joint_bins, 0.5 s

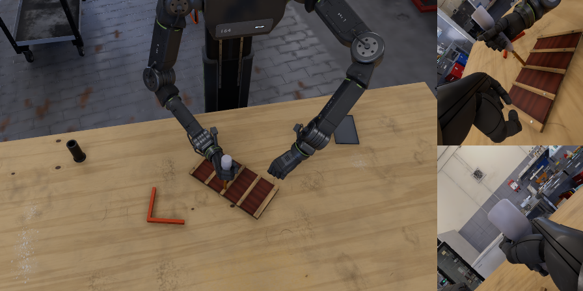R joints 4 22 -33 84 40 23 68, 538 -86 182, 52 85 7, 84 -53 13, 0, tips 30 55 86, 17 30 59, 4 29 59, -7 26 56, -18 25 54. L joints 82 26 -121 78 -58 23 133, 529 51 126, 0 0 -100, -26 97 0, 4, tips 15 -27 90, 15 -52 92, 5 -36 62, -9 -34 56, -18 -33 50. Torso joints 829. Base. Camera 1076 -270 1200, -54 11 -84, 18 98 1

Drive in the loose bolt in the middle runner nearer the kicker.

129 128 126 125 128 130 130 0 128 128 128 128 128 128 128 128 128 128 128 128 128 128 128 128 128 128 127 128 128 128 14 128 128 128 128 128 128 128 128 128 128 128 128 128 128 128 128 128 128 128
